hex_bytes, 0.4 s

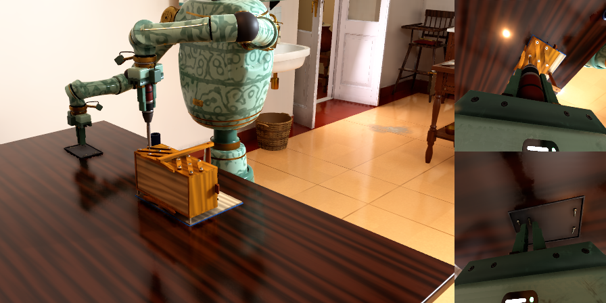R -586 725 1998, 0 100 1, 68 1 -73, 11. L -238 437 1528, 0 100 0, 51 0 86, 35. Base. Camera 757, 0 36 93, 100 -1 0

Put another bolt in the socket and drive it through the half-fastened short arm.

7F97F889C80180681BE738007F984D800800800C4C800800800
